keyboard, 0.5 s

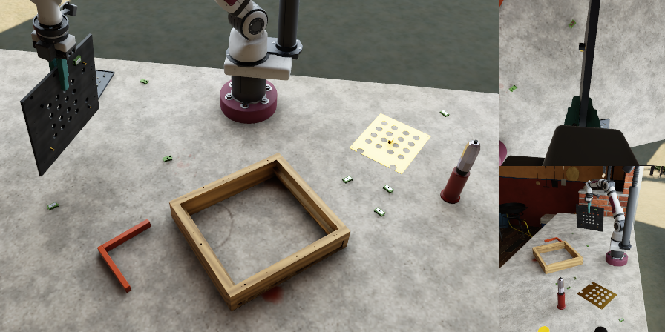R -437 711 920, -16 99 5, -93 -17 32, 6. Camera 966, 0 73 68, 100 0 0

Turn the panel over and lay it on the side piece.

> d89 r14 s55 k4 q2 l12 x6
